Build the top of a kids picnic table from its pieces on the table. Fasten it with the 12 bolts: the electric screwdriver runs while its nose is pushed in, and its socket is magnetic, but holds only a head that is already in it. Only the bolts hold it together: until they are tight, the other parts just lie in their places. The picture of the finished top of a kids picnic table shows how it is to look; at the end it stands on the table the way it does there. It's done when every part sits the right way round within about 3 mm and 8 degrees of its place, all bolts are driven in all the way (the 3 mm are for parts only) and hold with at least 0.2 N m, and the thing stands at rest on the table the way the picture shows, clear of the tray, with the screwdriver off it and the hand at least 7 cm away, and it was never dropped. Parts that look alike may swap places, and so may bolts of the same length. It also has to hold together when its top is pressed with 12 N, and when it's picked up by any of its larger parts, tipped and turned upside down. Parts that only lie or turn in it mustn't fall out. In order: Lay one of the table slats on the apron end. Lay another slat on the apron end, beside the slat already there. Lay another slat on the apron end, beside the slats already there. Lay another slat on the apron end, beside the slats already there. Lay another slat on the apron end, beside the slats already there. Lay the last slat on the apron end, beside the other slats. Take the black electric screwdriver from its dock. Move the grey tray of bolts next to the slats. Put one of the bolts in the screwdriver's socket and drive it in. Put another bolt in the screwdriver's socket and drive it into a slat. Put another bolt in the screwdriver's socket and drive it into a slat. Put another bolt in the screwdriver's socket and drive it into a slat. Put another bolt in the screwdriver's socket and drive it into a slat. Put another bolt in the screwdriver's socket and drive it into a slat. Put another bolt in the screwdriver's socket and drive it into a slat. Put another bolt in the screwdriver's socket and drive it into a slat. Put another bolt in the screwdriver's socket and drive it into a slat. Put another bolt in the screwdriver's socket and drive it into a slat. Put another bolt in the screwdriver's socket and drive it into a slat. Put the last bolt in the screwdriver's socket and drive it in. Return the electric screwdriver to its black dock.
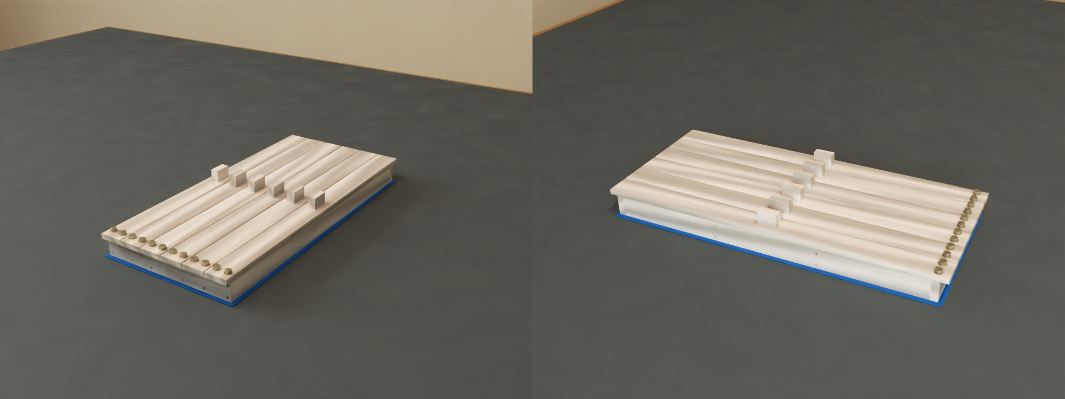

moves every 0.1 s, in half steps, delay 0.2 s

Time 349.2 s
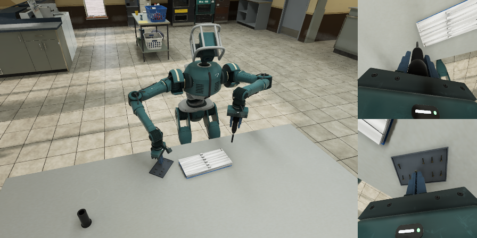C535 R466742475511599499463503407002e429664538 L578688498505600496402506521035e630640552

R609486518504480455500
R609484518503482453500
R608484517502482452500
R608482517500482453500
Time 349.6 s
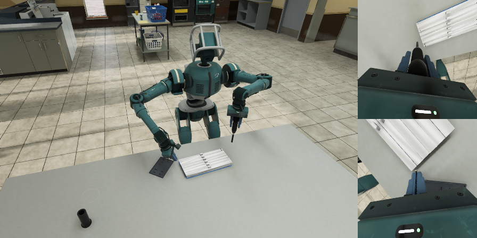C535 R489741478540591507481516403002e432667535 L578688498505600496402506521035e630640552

R605480517499484455500e526528484
R605480517497486453500
R605480517496486452500
R605482517496488452500
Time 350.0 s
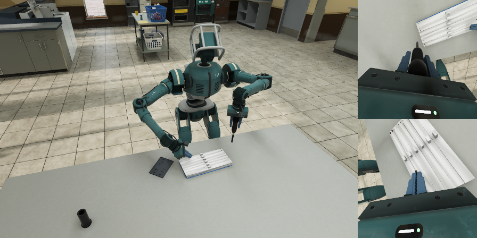C535 R514739481567573515500520402002e437673532 L578688498505600496402506521035e630640552

R604480516493490452500
R601482516493492452500 L494498500
R599482517492492454500 L487500499
R595484516492494459500e556552493 L477502498
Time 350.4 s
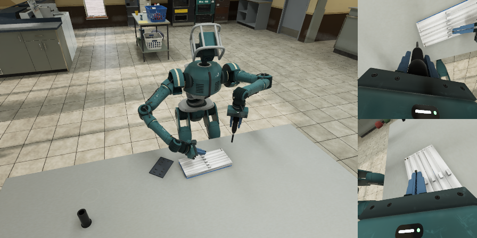C535 R539735484586547520515514402002e445683529 L578688498505600496402506521035e630640552

R587484516495496468500 L470502497
R571490515497498477500 L467502497
R554496516498500487500 L469502498
R537498510 L479502499
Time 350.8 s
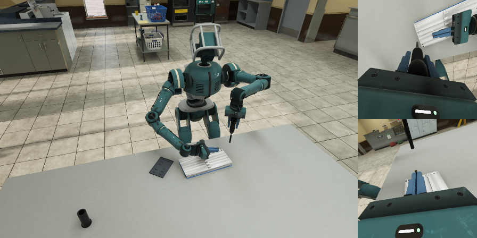C535 R560732488595521523523504403002e457695528 L574688497505600496402506521035e627640551

R523498508 L486500500
R510500504500500500500
hold
L500498500
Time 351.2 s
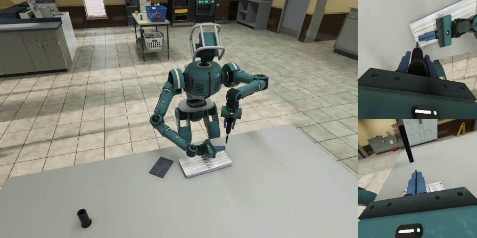C535 R569731490596515523523502403002e462698527 L569689497505600496402506521035e623640550

hold
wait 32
L499502499
L498508496
L497516494
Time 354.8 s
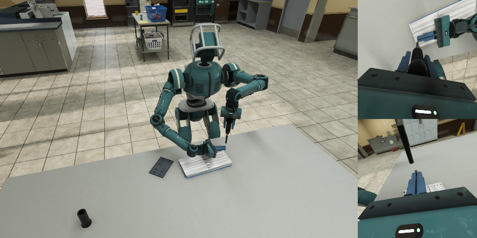C535 R570731490596515523523502403002e462698528 L569689497505600496402506521035e623640549

L497518494
L498518496
R500498500 L499514499
L499512501
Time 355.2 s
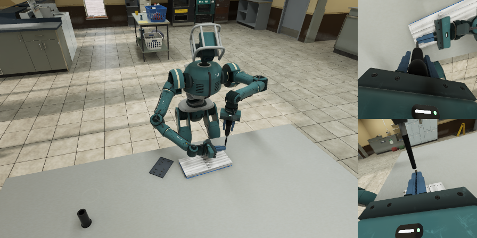C535 R570731490596515523523502403002e462698528 L568693496505600496402506521035e622642549

L500512503
L500516503
L501518501
L500516503
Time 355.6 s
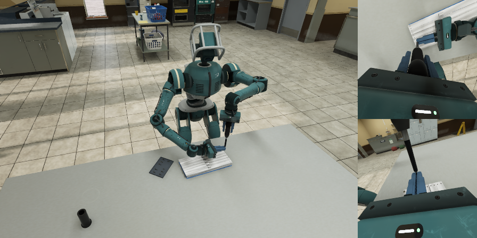C535 R569732490596516523523502403002e462698528 L568695496505600495402506521035e622643549

hold
L501506501
L501502501
L500496500
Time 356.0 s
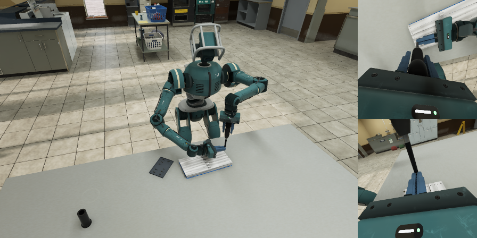C535 R570732490596517523523502403002e462698527 L568696496506600495402506520035e623644549

L500496500
L500498500
L500500500
hold
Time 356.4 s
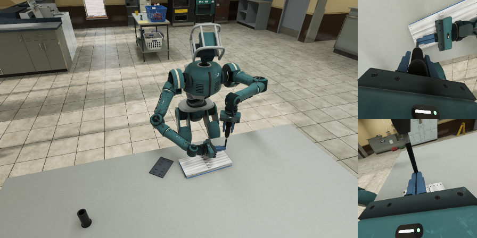C535 R570731490596515523523502403001e462698527 L568695496505600496402506521035e622643549

hold
hold
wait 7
R500500500500500500514
R500500500500500500508
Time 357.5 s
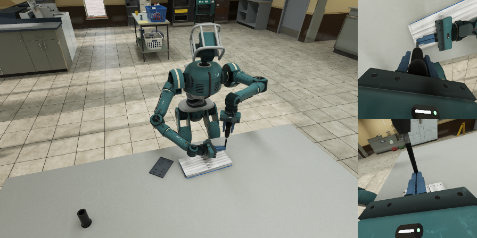C535 R570731490596515523523502403001e462698527 L568695496505600496402506521035e622643549

hold
hold
hold
R500500500500500500497
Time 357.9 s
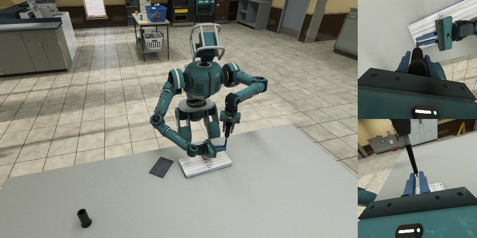C535 R570731490596515523523502403009e462698527 L568695495505600496402506521035e622644549

L500494500
L500490500
R497502500 L500486500
R491504497 L500482503
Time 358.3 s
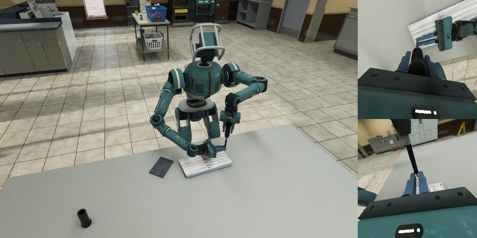C535 R570731490596515523523502403008e462698527 L568695495505600496402506521035e622643549

R484506496 L499482507
R471502492500500500506 L499496518
R460500490500500503500 L498514528
R454504490497500511500 L500536535
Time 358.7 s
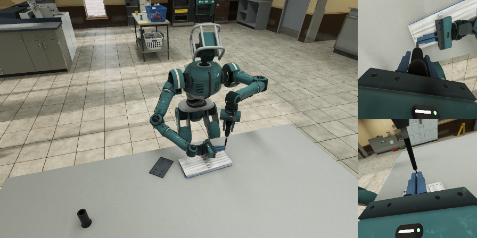C535 R568731490596515523523502403002e462698528 L568693496505600495402506521035e623642549

R455508493492500523492 L498548537
R458514498487500537500 L499552530
R459516503486500550500 L499544521
R461520507483500558500 L500532511
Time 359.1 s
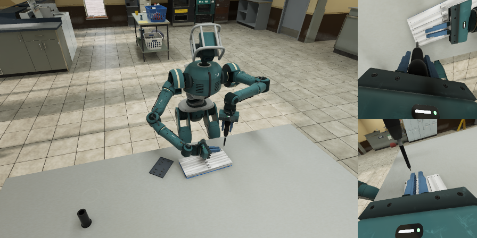C535 R559732488595524522523501403003e455694528 L568699503505600496402506521035e627645550

R462520508483500561500e488414475 L500518503
R463524507485500557500
R466528504486500550500 L500500500
R476532502490500537500
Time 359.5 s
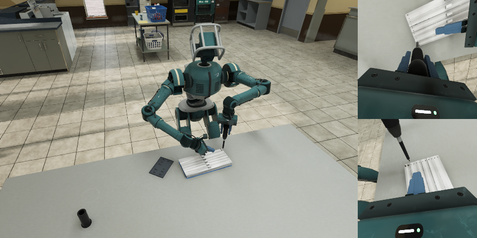C535 R549735488578561517523499403000e450679524 L568707505505600496402506521035e629648550

R487530502493500521500
R493526502496500510500
R499518501
hold
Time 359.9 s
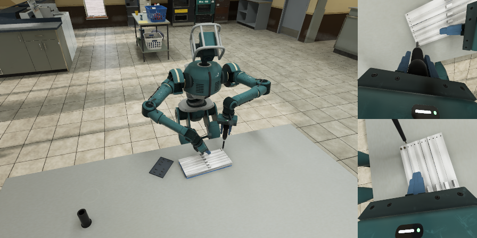C535 R543740488558580511523497403000e452671521 L568707505505600496402506521035e629648550

hold
hold
hold
hold
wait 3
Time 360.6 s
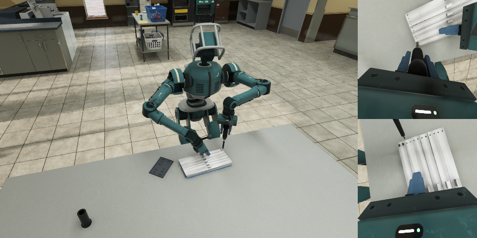C535 R543742489557581511523497403000e452671521 L568707505505600496402506521035e629648550

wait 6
L500500500
L500506500
L500514500
L500518500
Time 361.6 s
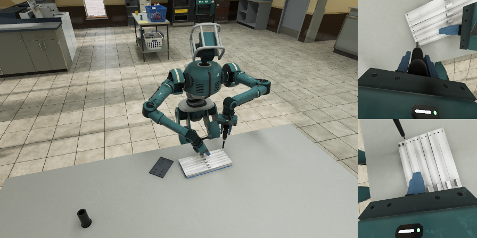C535 R543742489557581511523497403000e452671521 L568707505505600496402506521035e629648550

L500518500
L500514500
L501510501
L500506500
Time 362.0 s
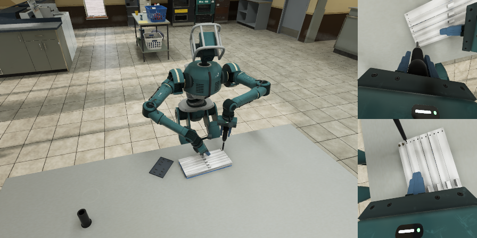C535 R543742489557581511523497403000e452671521 L568711505505600496402506521035e629650550

L500504500
hold
hold
hold
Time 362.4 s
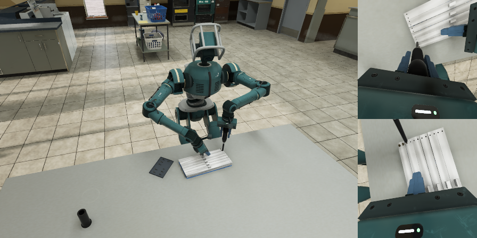C535 R543742489557581511523497403000e452671521 L568713505505600496402506521035e629651550

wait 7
L500500500
L501502501
L501504501
L500504500
L500502500
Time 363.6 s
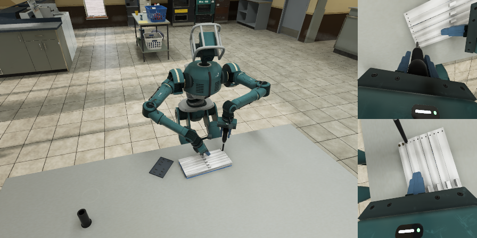C535 R543742489557581511523497403000e452671521 L568713505505600496402506521035e629651550

L500502500
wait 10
L500504500
L500506500
L501512501
L501514501
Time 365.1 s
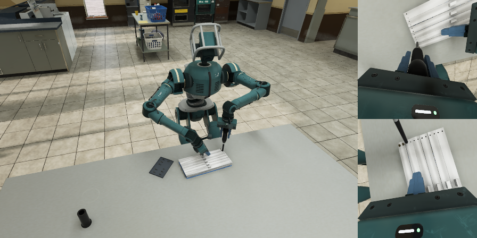C535 R543742489557581511523496403000e452671521 L568714505505600496402506521035e629652550

L501514501
hold
L501512501
hold
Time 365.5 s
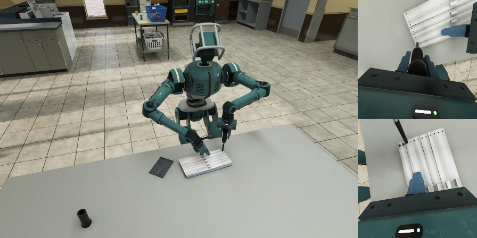C535 R543742489557581511523496403000e452671521 L568715506505600495402506521035e629652550

R500502500
R500504500 L501512501
R497510500
R496514502 L501512501
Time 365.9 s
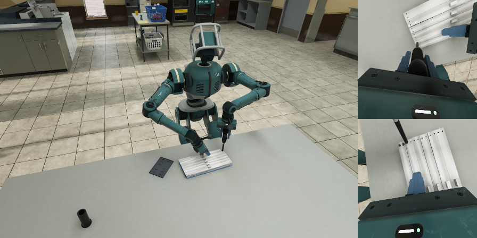C535 R543742489557581511523496403000e452671521 L568715506505600495402506521035e629652550

R496514504 L501514501
R497512503
R499508501
R499510501
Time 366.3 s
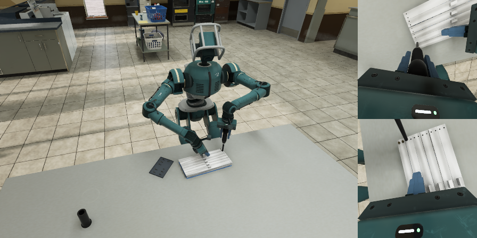C535 R542745489557581511523496403000e452672521 L568715506505600495402506521035e629652550

hold
hold
hold
L501514501
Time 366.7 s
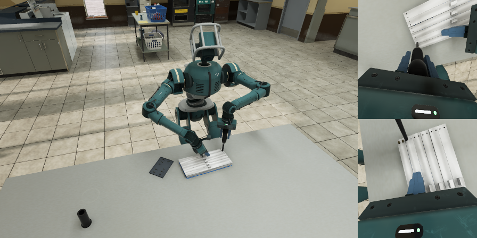C535 R542745489558581510523496403000e452673522 L568715506505600495402506521035e629653550

hold
hold
hold
hold
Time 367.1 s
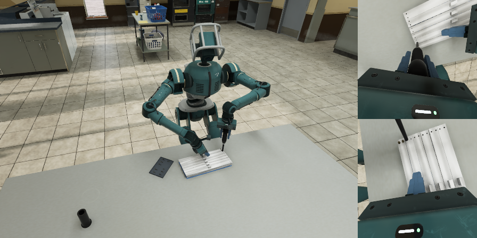C535 R542745489558581510523496403000e452673522 L568715506505600495402506521035e629653550

hold
hold
L501514501
hold
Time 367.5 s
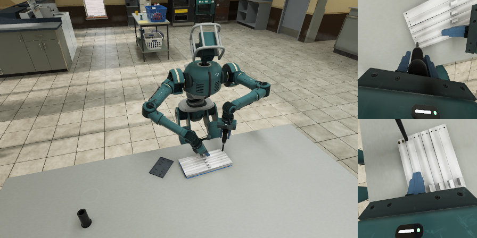C535 R542745489558581510523496403000e452673522 L568715506505600495402506521035e629653550

hold
hold
hold
hold
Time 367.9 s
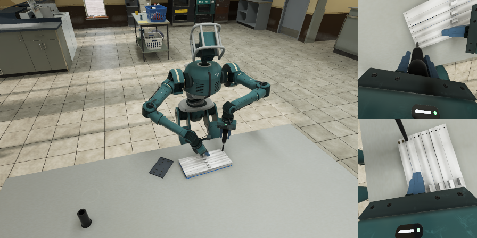C535 R542745489558581510523496403000e452673522 L568715506505600495402506521035e629653550

hold
hold
hold
hold
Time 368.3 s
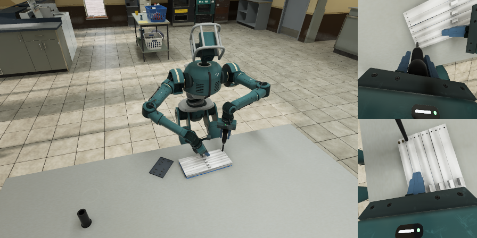C535 R542745489558581510523496403000e452673522 L568716506505600495402506521035e629653550

hold
hold
hold
hold
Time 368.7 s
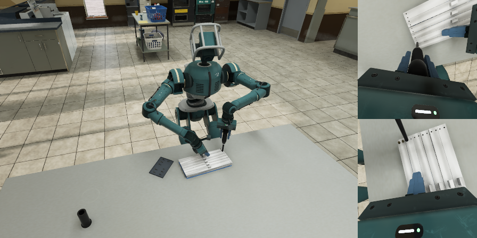C535 R542745489558581510523496403000e452673522 L568716506505600495402506521035e629653550

hold
hold
hold
hold
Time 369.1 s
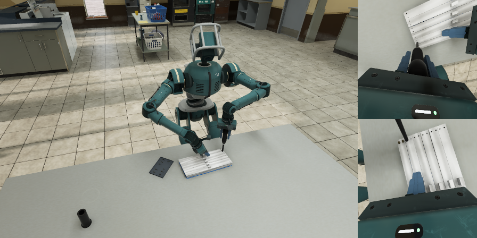C535 R542745489558581510523496403000e452673522 L568716506505600495402506519035e629653550

hold
hold
hold
hold
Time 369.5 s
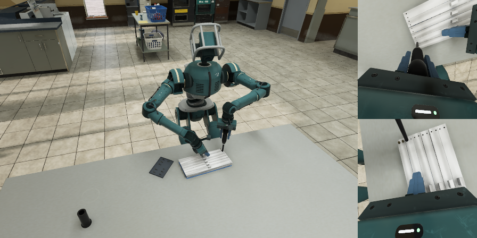C535 R542745489558581510523496403000e452673522 L568716506505600495402506521035e629653550

hold
hold
hold
hold
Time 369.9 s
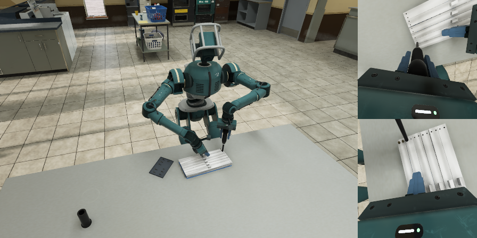C535 R542745489558581510523496403000e452673522 L568716506505600495402506521035e629653550

hold
hold
hold
hold
